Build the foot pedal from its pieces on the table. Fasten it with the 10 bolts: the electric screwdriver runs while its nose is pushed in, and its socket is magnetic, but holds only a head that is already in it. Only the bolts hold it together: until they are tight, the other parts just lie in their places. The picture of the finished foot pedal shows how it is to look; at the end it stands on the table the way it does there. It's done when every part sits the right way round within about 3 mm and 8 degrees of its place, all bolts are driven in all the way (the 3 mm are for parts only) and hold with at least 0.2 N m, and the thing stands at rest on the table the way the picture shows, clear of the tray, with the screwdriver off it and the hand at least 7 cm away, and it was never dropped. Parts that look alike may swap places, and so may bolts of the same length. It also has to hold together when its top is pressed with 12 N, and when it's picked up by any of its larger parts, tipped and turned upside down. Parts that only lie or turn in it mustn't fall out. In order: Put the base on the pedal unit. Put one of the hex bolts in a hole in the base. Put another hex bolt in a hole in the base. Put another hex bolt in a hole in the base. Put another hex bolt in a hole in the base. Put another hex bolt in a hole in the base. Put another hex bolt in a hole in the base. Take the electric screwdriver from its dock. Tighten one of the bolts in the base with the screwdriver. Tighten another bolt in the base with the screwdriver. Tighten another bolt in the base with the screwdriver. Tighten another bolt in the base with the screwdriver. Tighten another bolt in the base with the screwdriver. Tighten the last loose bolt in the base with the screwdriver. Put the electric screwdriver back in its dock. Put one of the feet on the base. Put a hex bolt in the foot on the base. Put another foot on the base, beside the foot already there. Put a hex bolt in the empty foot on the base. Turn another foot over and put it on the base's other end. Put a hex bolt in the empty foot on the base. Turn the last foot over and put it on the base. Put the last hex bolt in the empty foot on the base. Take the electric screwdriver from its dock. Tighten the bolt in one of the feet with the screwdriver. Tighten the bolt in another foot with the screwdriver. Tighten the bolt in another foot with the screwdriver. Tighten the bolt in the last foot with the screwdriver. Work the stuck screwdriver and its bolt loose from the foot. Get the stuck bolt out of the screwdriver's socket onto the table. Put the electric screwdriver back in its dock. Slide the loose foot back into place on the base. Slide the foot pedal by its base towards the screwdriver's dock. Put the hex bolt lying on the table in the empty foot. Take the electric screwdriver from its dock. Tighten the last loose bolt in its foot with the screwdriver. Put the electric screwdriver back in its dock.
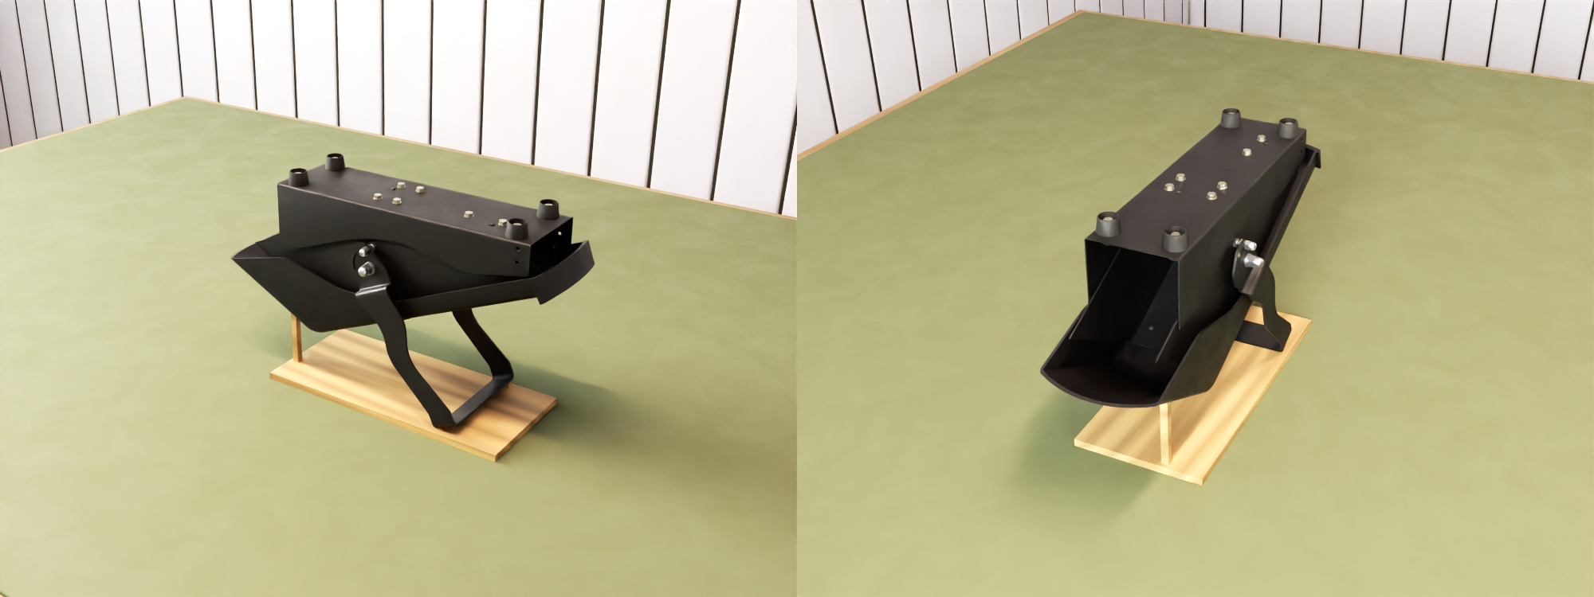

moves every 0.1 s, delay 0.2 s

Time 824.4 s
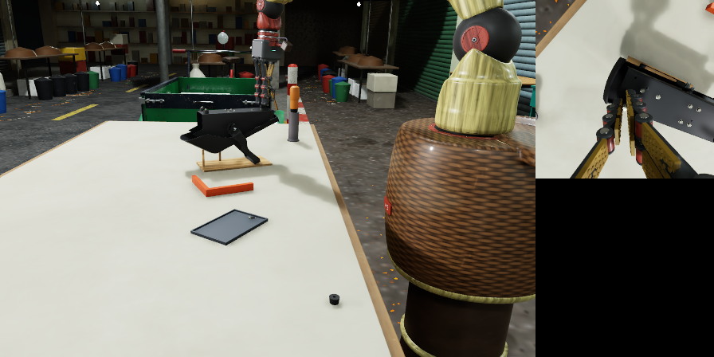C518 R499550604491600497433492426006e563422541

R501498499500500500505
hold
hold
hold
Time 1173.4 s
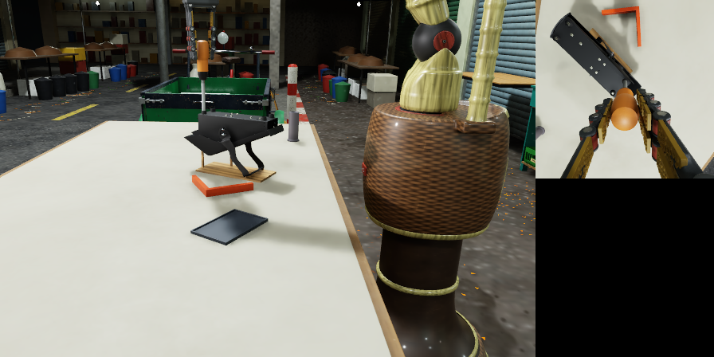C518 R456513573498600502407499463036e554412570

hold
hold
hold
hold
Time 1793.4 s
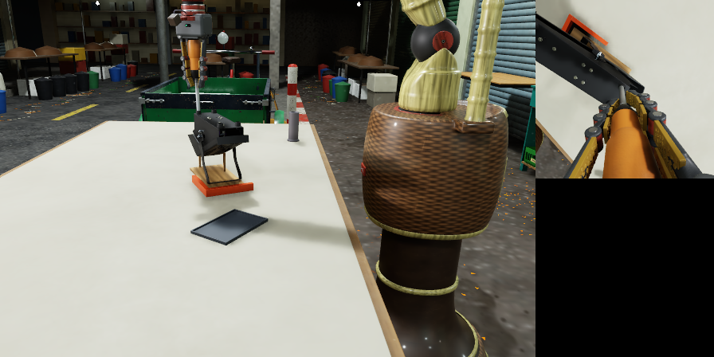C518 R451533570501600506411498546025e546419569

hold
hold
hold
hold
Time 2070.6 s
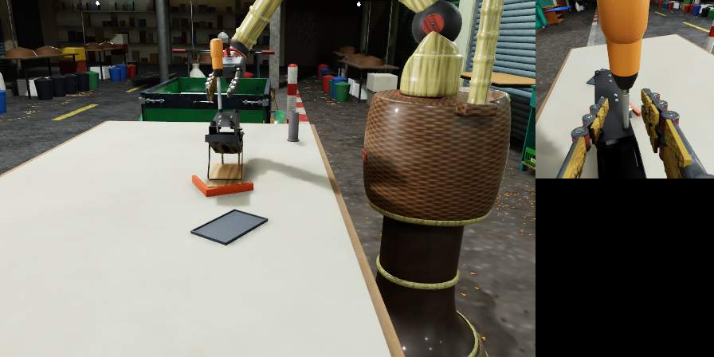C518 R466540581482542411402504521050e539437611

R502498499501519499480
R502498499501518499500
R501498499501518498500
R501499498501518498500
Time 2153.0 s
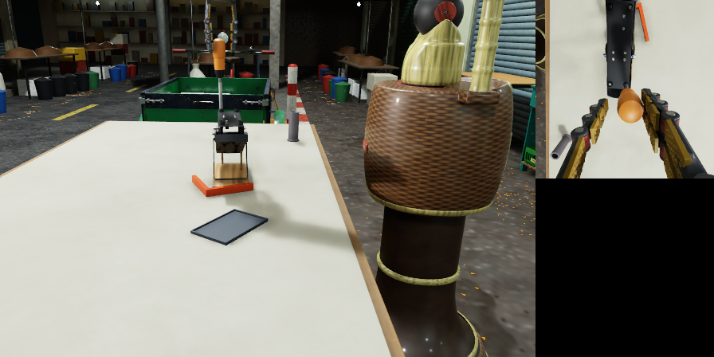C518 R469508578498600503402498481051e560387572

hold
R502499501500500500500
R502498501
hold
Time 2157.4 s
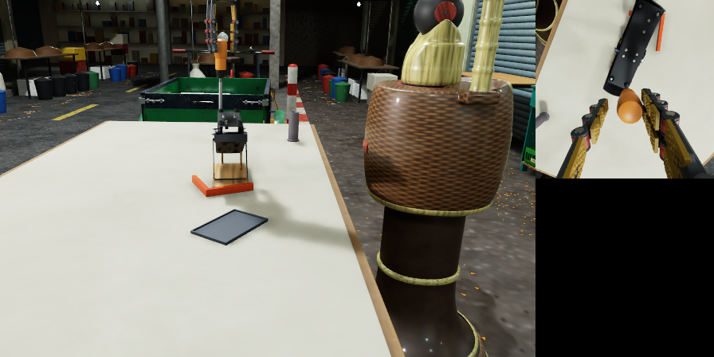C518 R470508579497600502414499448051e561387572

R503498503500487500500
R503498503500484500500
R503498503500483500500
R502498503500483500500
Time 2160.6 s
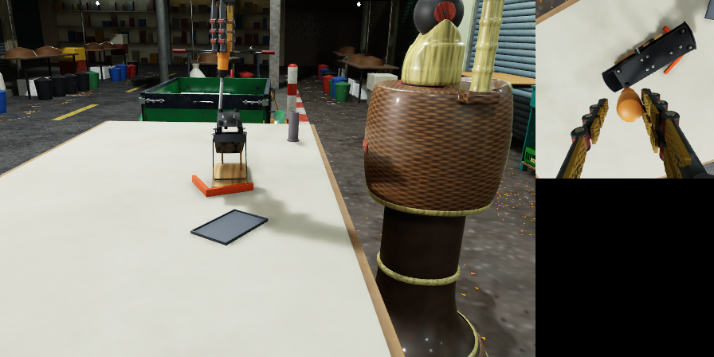C518 R470508583497600500462499407051e562387573

hold
hold
hold
hold
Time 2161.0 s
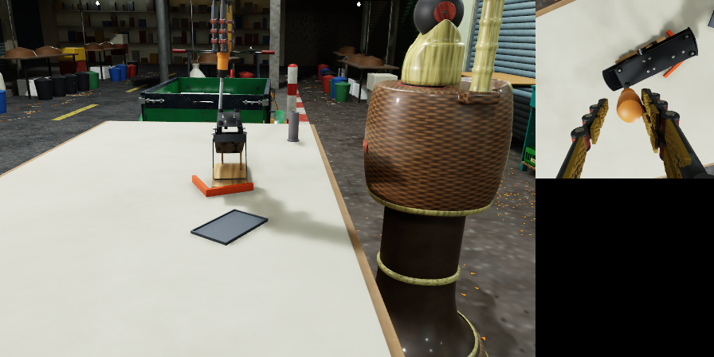C518 R470508583497600500468499405051e562387573

hold
hold
hold
hold
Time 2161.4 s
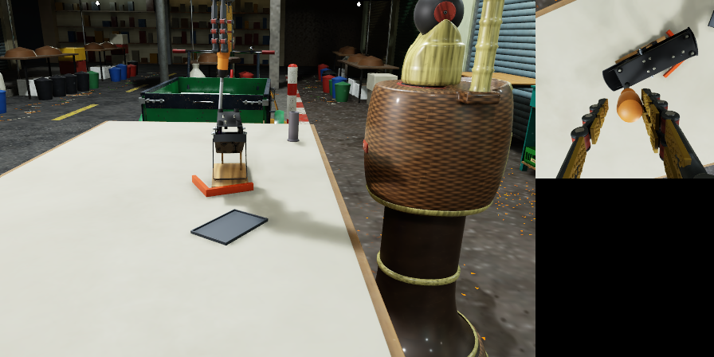C518 R470508583497600500467499405051e562387574

hold
hold
hold
hold
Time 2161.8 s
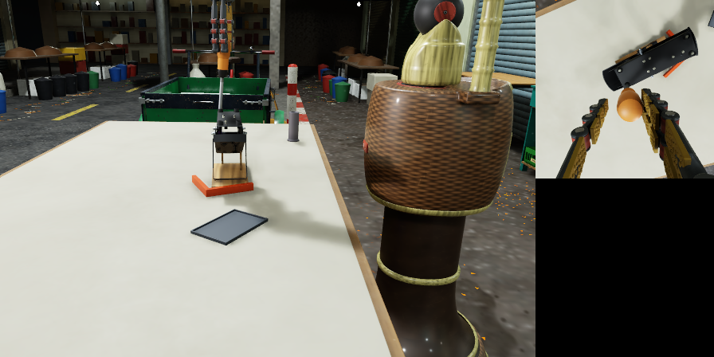C518 R470508583497600500467499405051e562387574

hold
hold
hold
hold
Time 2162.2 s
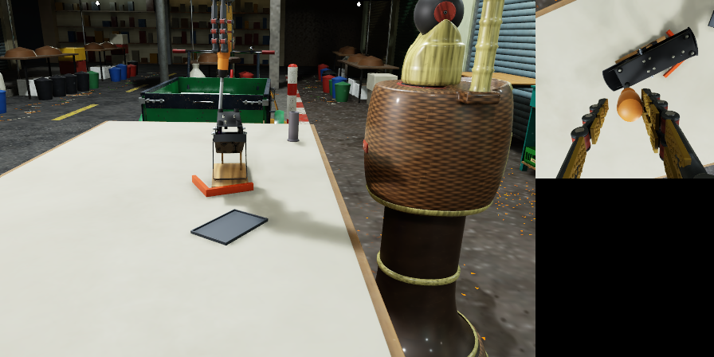C518 R470508583497600500467499405051e562387574

hold
hold
hold
hold
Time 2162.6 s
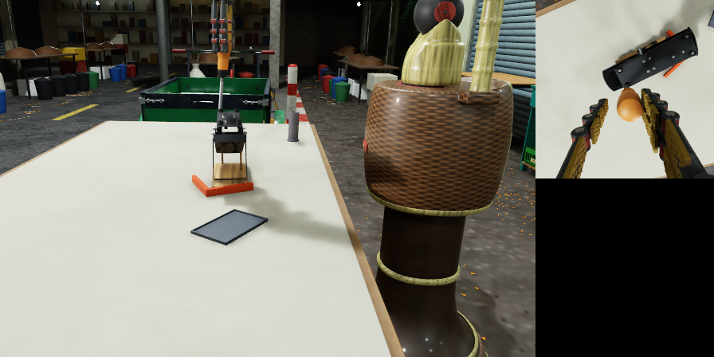C518 R470508583497600500467499405051e562387574

hold
hold
hold
hold
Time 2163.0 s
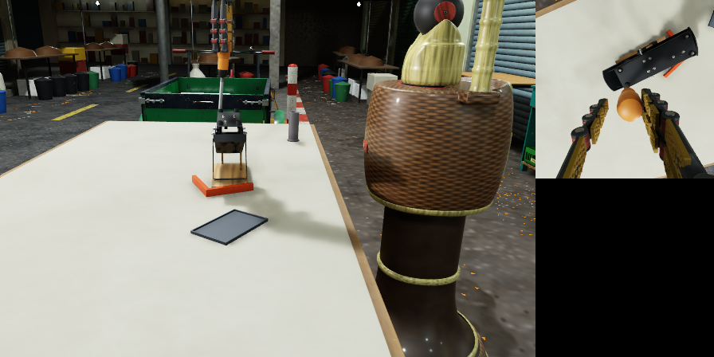C518 R470508584497600500467499405050e562387574

hold
hold
hold
hold
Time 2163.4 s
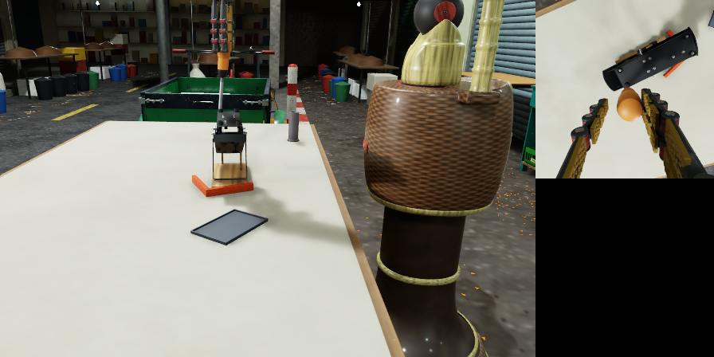C518 R470508584497600500467499405050e562387574

hold
hold
hold
hold
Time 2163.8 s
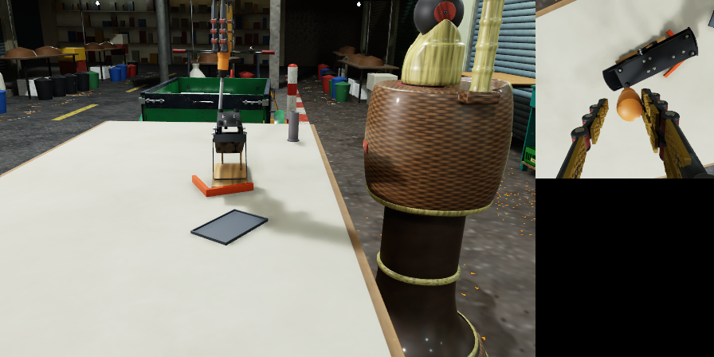C518 R470508584497600500467499405050e562387574

hold
hold
hold
hold
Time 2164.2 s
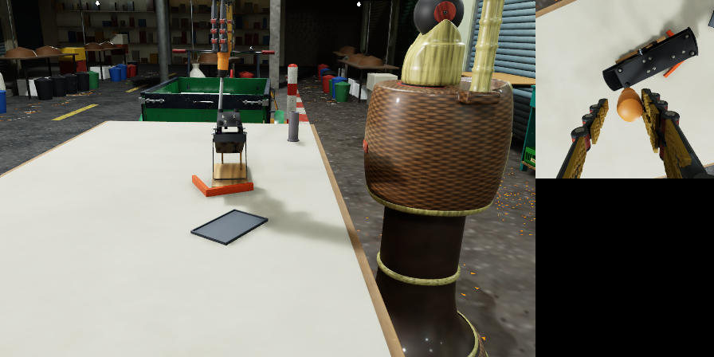C518 R470508584497600500467499405050e562387574

hold
hold
hold
hold
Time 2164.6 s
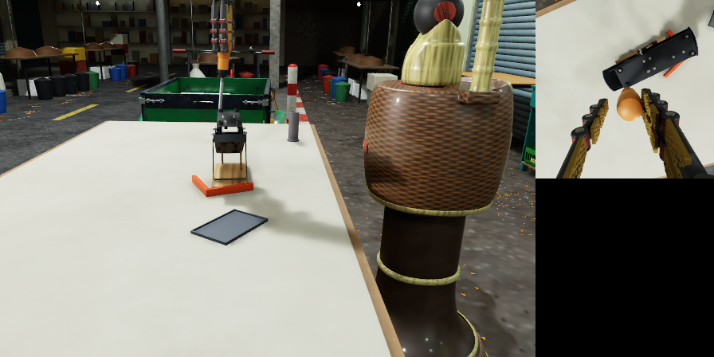C518 R470508584497600500467499405050e562387574

hold
hold
hold
hold
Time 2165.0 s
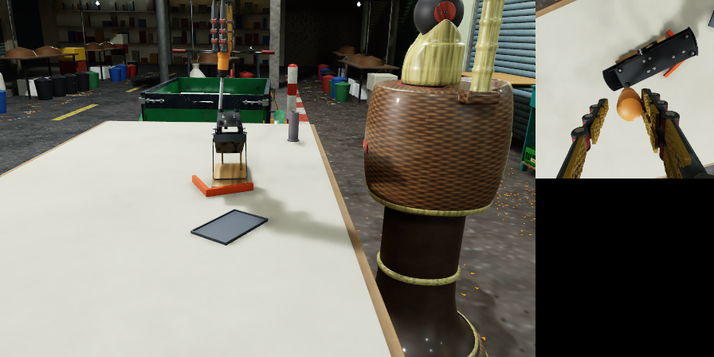C518 R470508584497600500467499405050e562387574

hold
hold
hold
hold
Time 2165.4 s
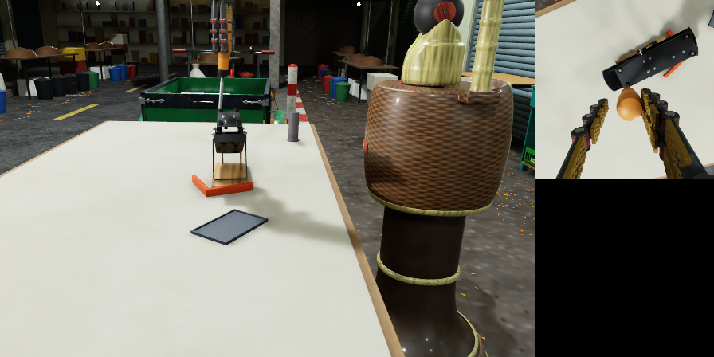C518 R470508584497600500467499405050e562387574

hold
hold
hold
hold
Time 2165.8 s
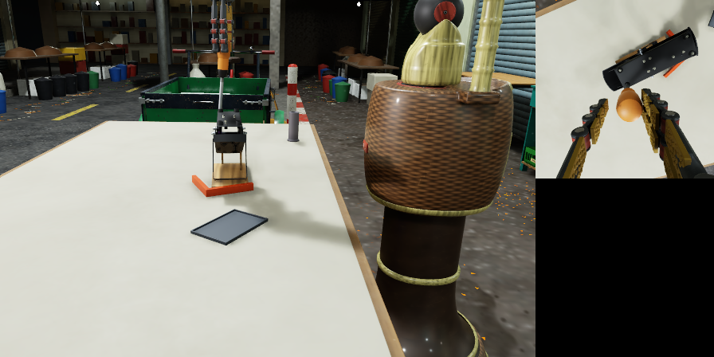C518 R470508584497600500467499405050e562387574

hold
hold
hold
hold
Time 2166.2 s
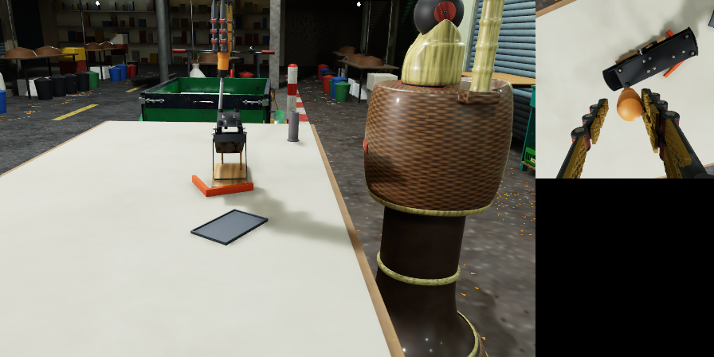C518 R470508584497600500467499405050e562387574

hold
hold
hold
R501499501500495500500
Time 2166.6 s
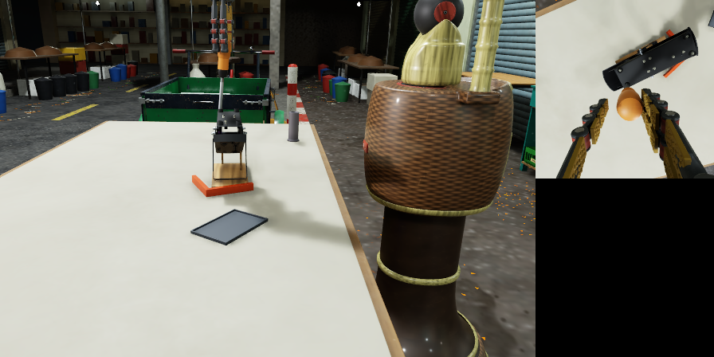C518 R470508584497600500467499405050e562387573

R501498502500488500500
R501498504500482500500
R501498504500480500500
R501499504500480500500
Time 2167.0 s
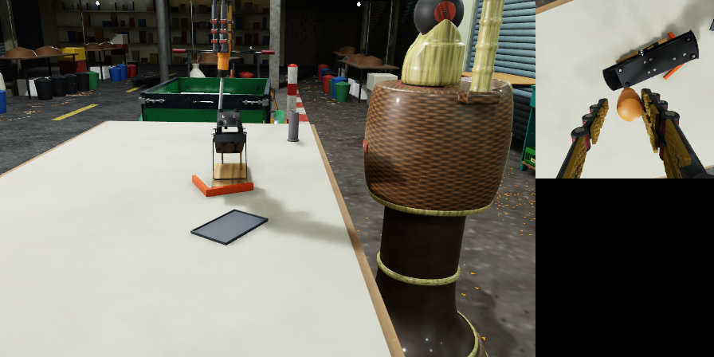C518 R470508584497600500474499403050e561387574

R500499504500480500500
R500498504500480500500
R500498503500480500500
R500498503500480500500
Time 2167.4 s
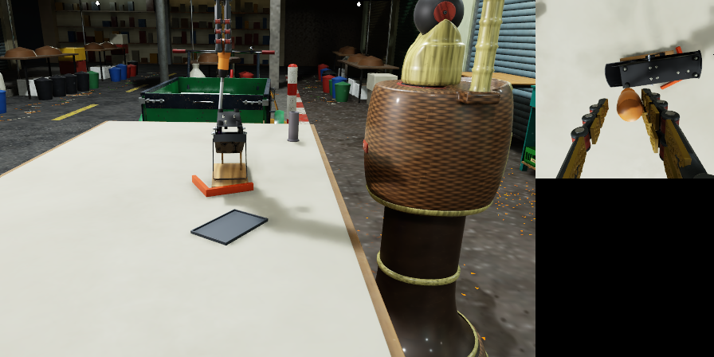C518 R469508585497600499502499400051e561387574

R499498504500480500500
R500498503500484500500
R500498502
R501498502
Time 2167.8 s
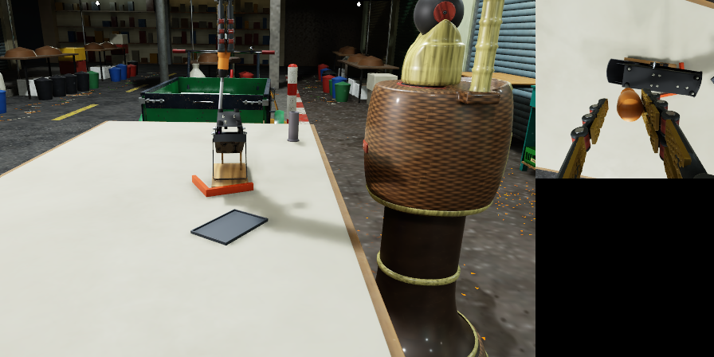C518 R468508586498600498529499404051e561388574

hold
hold
hold
hold
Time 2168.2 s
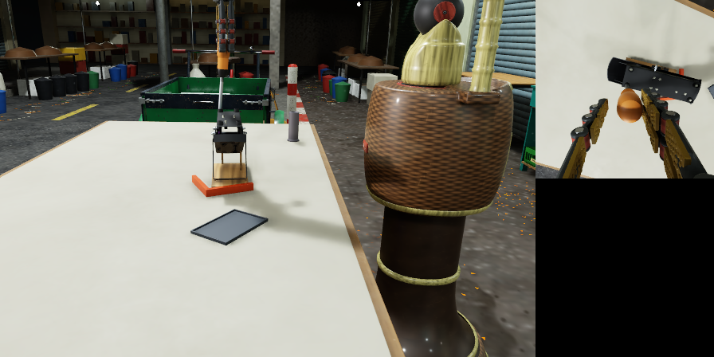C518 R467508586498600498536499407051e560388575

hold
hold
hold
hold
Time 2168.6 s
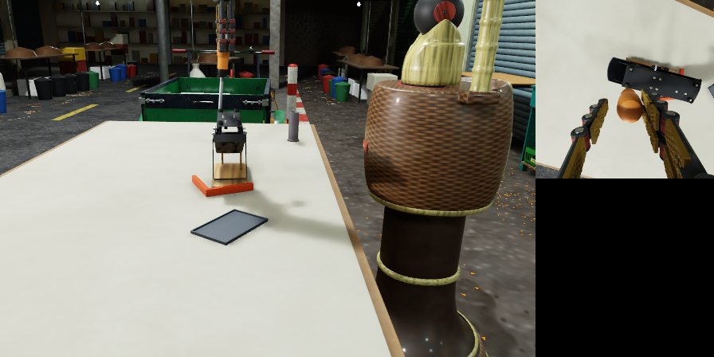C518 R467508586498600498536499407051e560388575

hold
hold
hold
hold
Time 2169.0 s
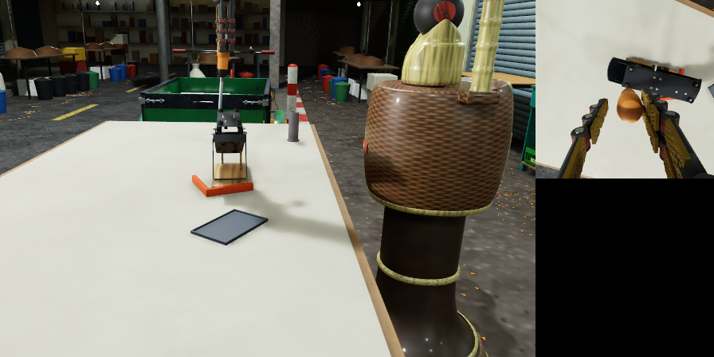C518 R467508586498600498536499407051e560388575

hold
hold
hold
hold
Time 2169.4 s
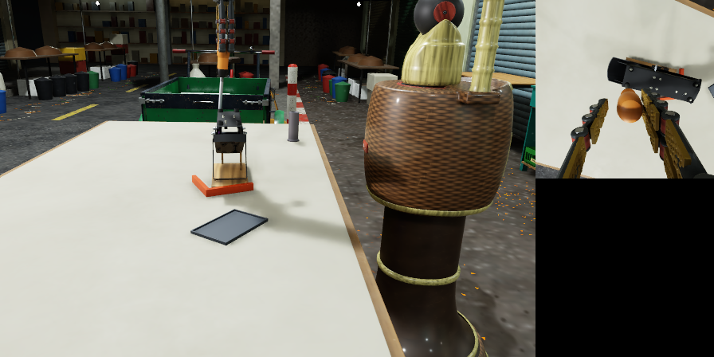C518 R467508586498600498536499407051e560388575

hold
hold
hold
hold
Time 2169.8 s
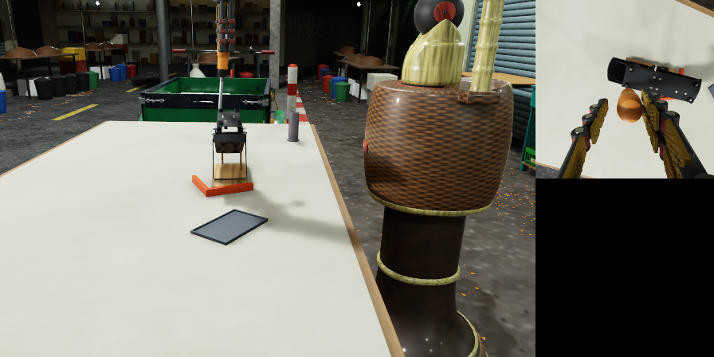C518 R467508586498600498536499407051e560388575

hold
R501498501500499500500
R500498502500493500500
R499498503500485500500
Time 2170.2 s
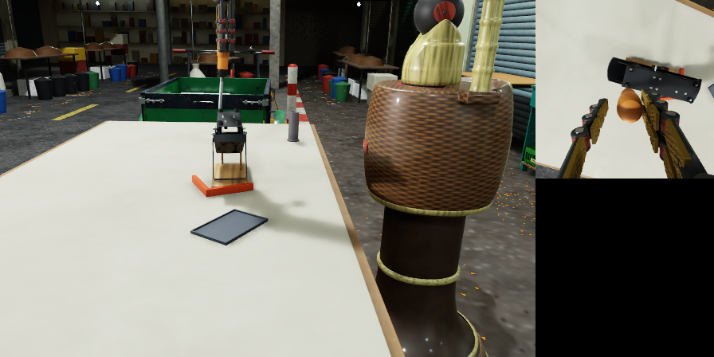C518 R467508586498600498536499407051e560388575

R498499503500481500500
R498499503500480500500
R498499503500480500500
R498499503500480500500
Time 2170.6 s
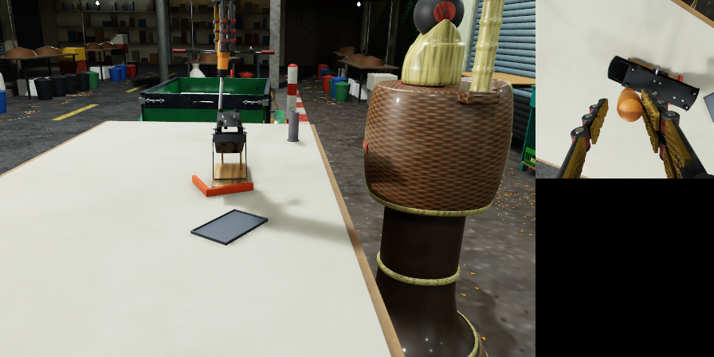C518 R466508587499600498551499414051e560388575

R498499503500480500500
R499499503500479501500
R499499503500479501500
R499499502500481501500
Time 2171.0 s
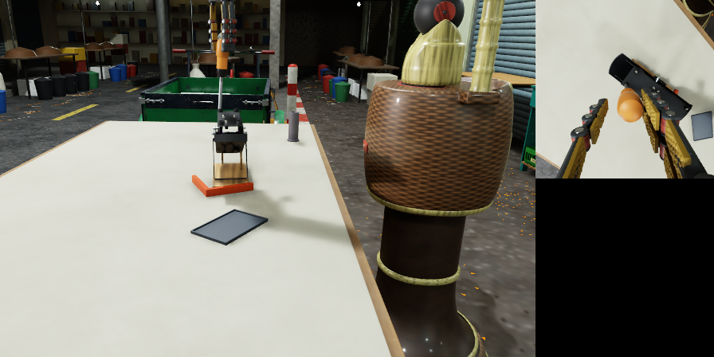C518 R465508587500600497572498431051e559389575

R499499502501487500500
hold
R500499501
hold
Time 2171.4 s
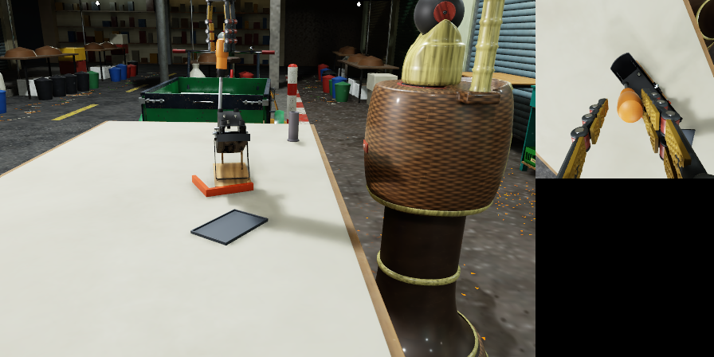C518 R464508587500600497587498451051e558389575

hold
hold
hold
hold
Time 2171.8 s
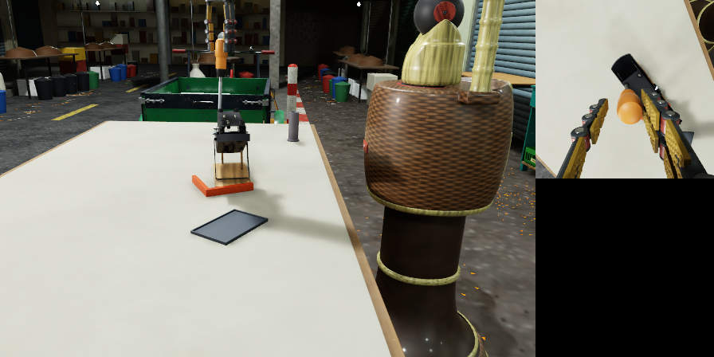C518 R463508587501600498588499452051e558389575

hold
hold
hold
hold
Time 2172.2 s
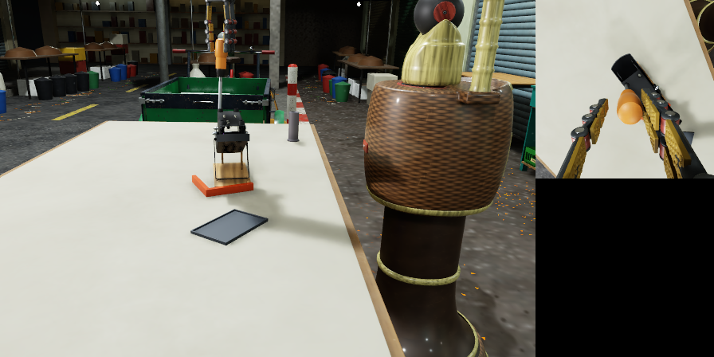C518 R463508587501600498588498452051e558389575

hold
hold
hold
hold
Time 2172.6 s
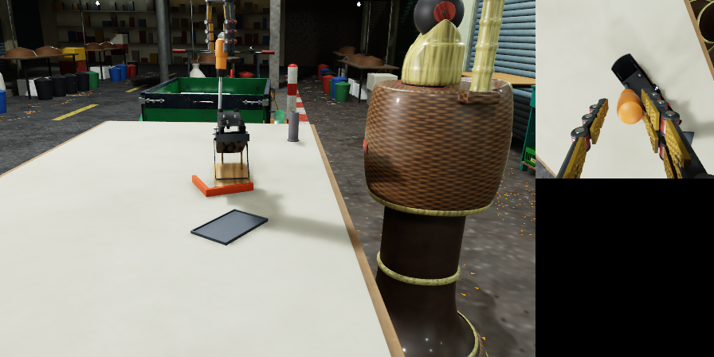C518 R463508587501600498588499452051e558389575

hold
hold
hold
R501498501
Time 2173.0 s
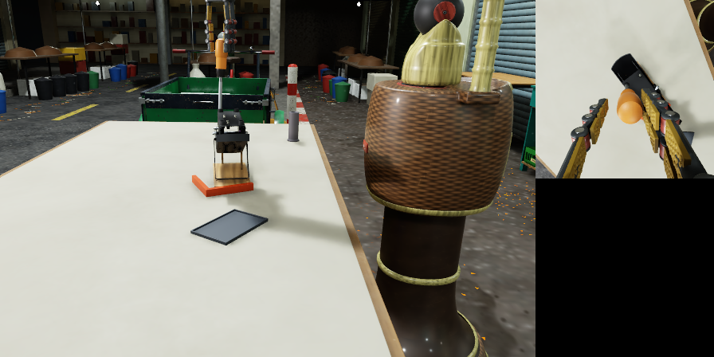C518 R463508587500600498588499452051e558389575

hold
hold
hold
hold
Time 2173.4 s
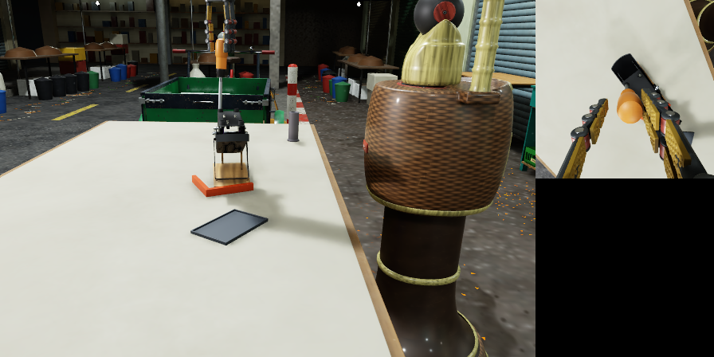C518 R463508587500600498588499452050e558389575

hold
R501498501500499500500
R502498502500493500500
R503498502499486501500
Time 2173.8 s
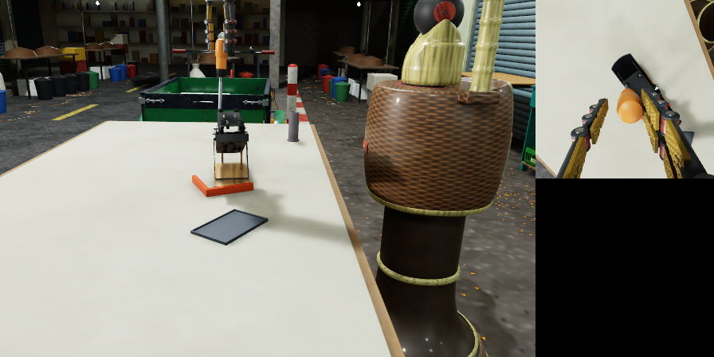C518 R463508587500600498588499452051e558389575

R502498502499481501500
R501498502500480500500
R499499501501480500500
R498499500500480500500
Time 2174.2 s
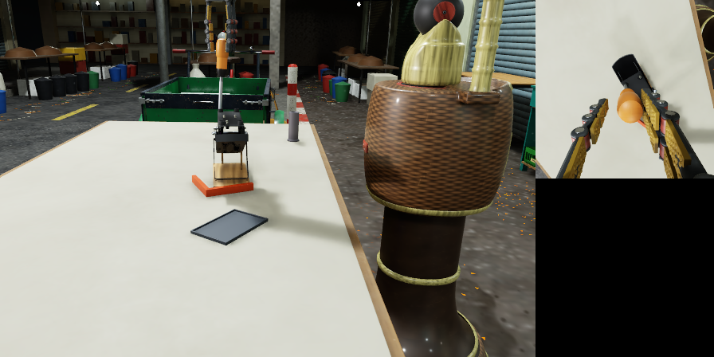C518 R464508587500600497594499466051e559389575

R498499500500480500500
R499499500500480500500
R499499500500480500500
R499499499500481500500
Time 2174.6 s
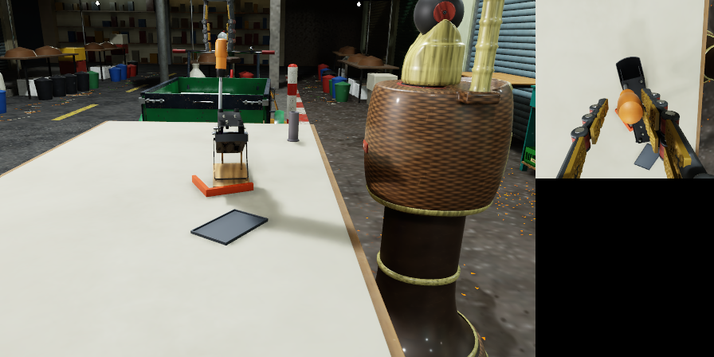C518 R462508586502600498600498494051e557390575

R499498499500487500500
hold
R501498501
R502498501500500501500
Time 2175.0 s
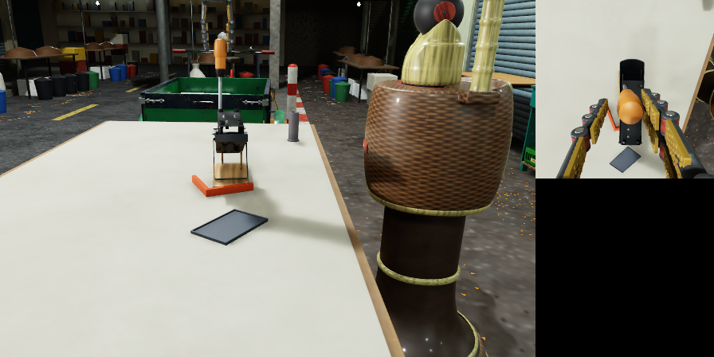C518 R461508585503600498598498518051e557390575

hold
hold
hold
hold
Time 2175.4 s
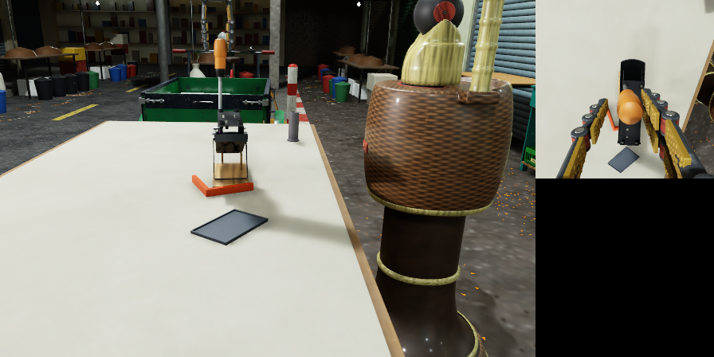C518 R461508585502600498598499519051e557390575

hold
hold
hold
hold
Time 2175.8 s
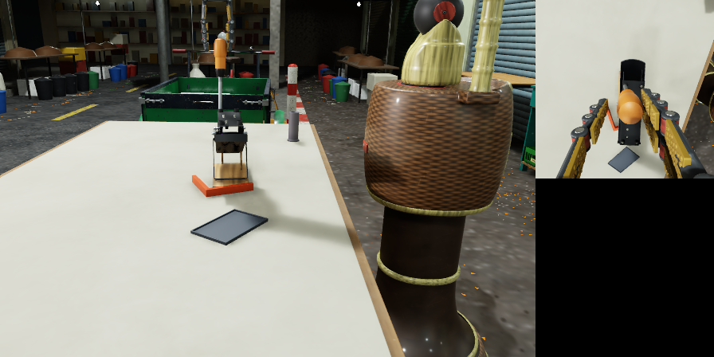C518 R461508585502600498598499519050e557390575

hold
hold
hold
hold
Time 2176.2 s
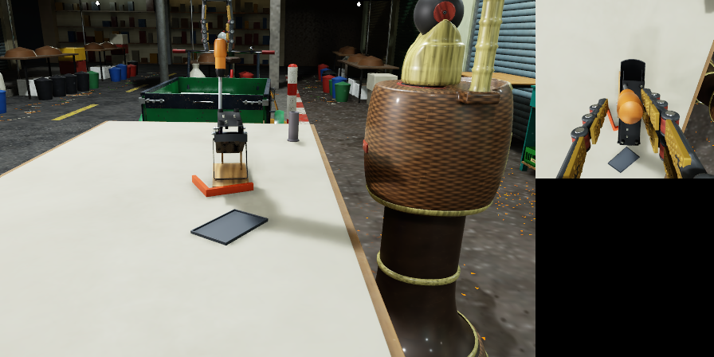C518 R461508585502600498598499519050e557390575

hold
hold
hold
hold
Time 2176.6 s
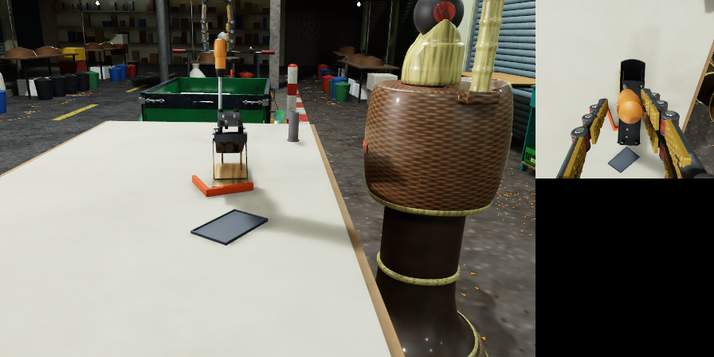C518 R461508585502600498598499519050e557390575

hold
hold
hold
hold
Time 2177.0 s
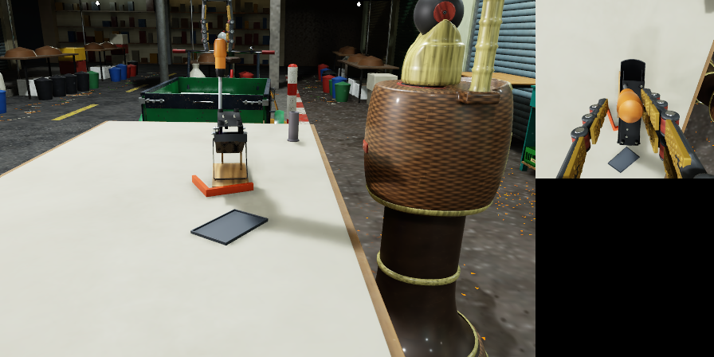C518 R461508585502600498598499519050e557390575

hold
hold
hold
R501499501500499500500
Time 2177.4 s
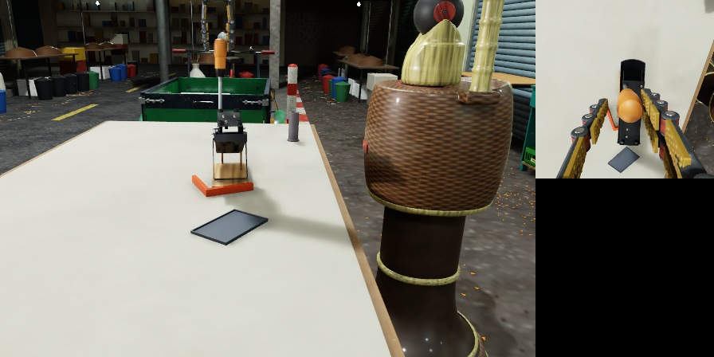C518 R461508585502600498598499519050e557390575

R499499500500493500500
R498498499500486500500
R498498498500481500500
R499498498500480500500
